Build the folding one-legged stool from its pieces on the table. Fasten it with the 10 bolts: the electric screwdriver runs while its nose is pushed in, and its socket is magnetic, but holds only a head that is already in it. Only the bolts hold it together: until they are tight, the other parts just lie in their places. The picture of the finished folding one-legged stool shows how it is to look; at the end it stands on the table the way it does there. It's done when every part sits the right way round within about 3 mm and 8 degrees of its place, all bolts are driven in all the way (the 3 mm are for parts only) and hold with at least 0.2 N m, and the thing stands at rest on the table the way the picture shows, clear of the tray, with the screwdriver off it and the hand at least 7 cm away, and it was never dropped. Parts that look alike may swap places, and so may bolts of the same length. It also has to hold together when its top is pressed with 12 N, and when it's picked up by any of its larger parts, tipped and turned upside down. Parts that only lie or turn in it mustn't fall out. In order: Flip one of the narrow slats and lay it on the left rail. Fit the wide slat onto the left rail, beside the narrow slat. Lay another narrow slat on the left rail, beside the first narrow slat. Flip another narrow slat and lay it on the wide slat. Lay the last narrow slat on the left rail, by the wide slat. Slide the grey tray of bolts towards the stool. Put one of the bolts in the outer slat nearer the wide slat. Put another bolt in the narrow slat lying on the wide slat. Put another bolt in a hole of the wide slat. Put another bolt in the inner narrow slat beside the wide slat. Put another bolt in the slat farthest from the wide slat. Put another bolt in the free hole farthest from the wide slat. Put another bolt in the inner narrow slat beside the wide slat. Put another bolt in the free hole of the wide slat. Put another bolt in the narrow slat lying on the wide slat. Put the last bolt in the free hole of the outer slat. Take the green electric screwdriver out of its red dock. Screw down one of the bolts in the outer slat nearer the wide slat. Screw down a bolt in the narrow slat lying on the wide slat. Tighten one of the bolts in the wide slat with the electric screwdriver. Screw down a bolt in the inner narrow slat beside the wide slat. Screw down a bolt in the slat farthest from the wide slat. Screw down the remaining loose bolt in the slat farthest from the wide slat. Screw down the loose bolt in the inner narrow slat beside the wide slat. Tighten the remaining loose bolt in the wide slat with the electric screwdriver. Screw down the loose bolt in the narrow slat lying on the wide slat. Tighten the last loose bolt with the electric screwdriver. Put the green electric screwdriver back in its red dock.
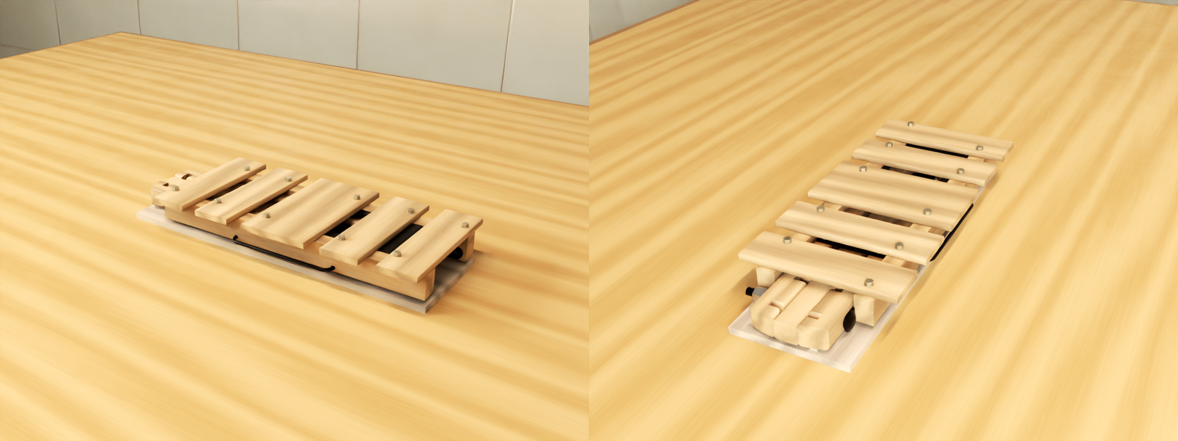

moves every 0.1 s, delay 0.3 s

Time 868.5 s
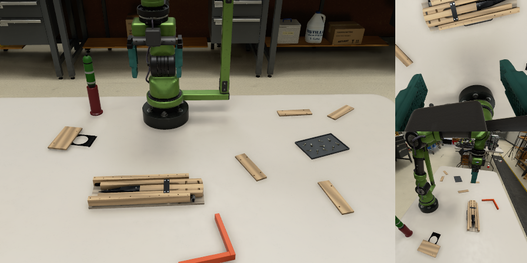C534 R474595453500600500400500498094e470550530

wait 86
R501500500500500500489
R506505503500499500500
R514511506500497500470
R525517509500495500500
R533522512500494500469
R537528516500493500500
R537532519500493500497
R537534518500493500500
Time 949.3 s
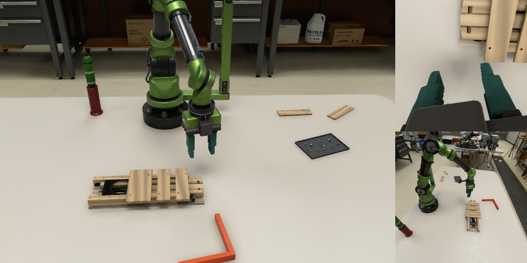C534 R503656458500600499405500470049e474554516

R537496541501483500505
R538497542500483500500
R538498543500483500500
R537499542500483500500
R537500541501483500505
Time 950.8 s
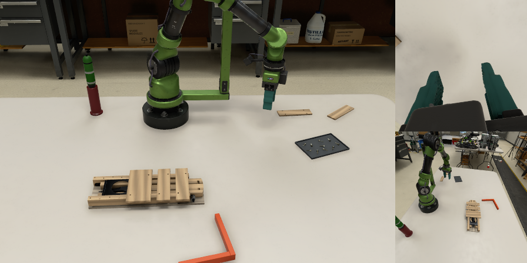C534 R561655524500600500470500404051e495556521

R530510533501485500500e533524496
R525508527501488500500e528524492
R517506519500492499500e519519493
R509504512500495499500e511512495
R504502507
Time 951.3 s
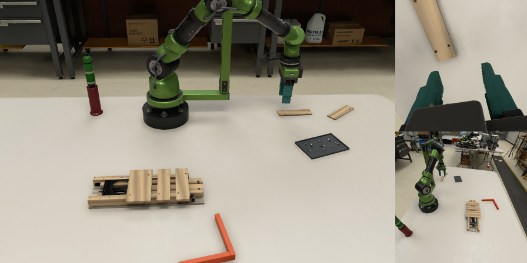C534 R579661544499600500500500400051e515567521

Re502504496
hold
hold
hold
hold
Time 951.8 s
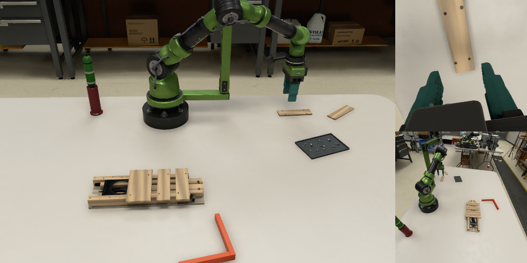C534 R584662551500600500509500400051e521573518

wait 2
R495506499500500498500
R490515498500499497500
R487523498500499495500
R488526499501499494500
R491525500501500496500
R495521501500500498500
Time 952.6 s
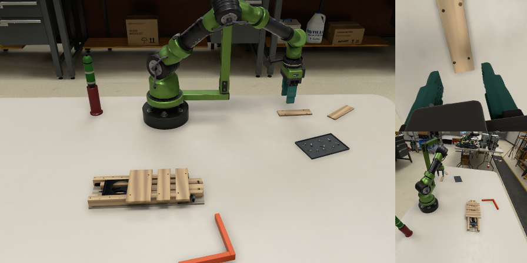C534 R582665550502600500509500400051e519573517

R498517501500500499500
R500514499
R500509499
R500504500
R500501500
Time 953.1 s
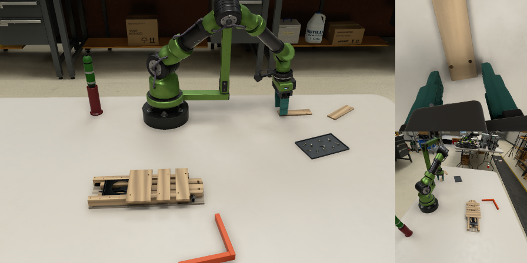C534 R578677550509600501510500400051e520574515

R500500500500500500479
hold
hold
hold
hold
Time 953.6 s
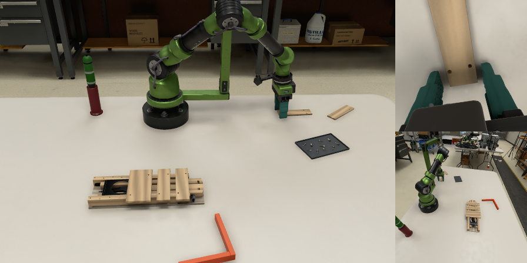C534 R578680550509600501510500400051e521576515

hold
R500500500500500500492
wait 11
R500495499
R500485499
R496475497500502502500
R489468494499505506500e484487498
R478467489499510513500
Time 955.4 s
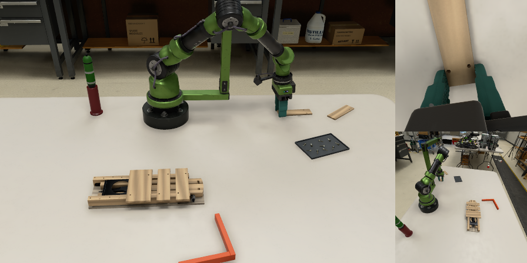C534 R578679550509600501510500400035e521575515

R466471483500515520500
R459475478502518524500
R457477475503520525500
R459479474505521526500
R463481474507521526500
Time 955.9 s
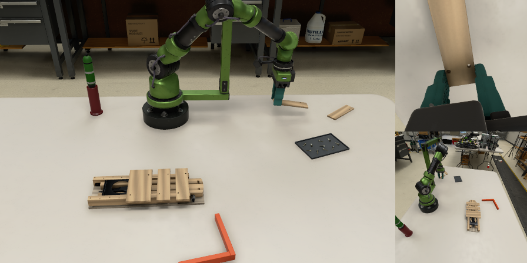C534 R569664545492600500496500400035e513569514

R465484475509520525500
R463486475511520524500
R459487474512521523500e485508474
R454489471514520522500
R449491472515520521500
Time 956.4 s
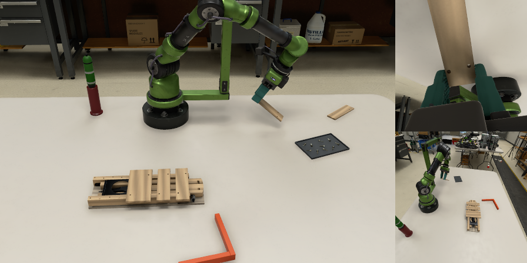C534 R548653532453586521460501408035e507568508

R447493476517520520500
R446495480518519518500
R446497480518518516500
R447500481518518514500
R448503484519517513500
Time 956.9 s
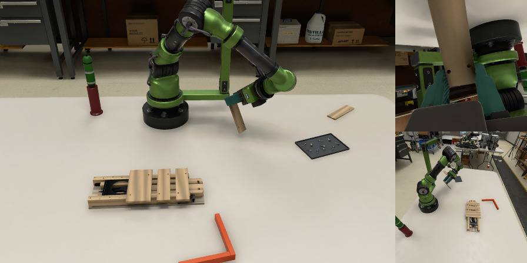C534 R524648518441553561428501430035e496571495

R458508485517514510500
R479515481512508506500
R499517475503503502500
R511512471491501496500
R514508470481499491500
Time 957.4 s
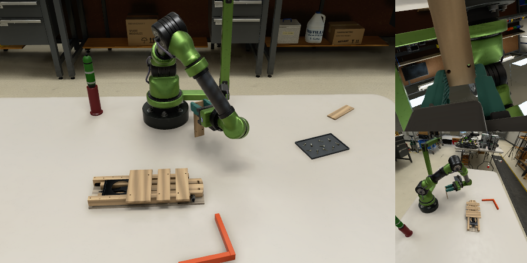C534 R498648509457515589410500457035e479579482

R514508471478499489500
R513508473478500490500e497486510
R511509474478500490500
R510510476478500490500
R509512478478500490500
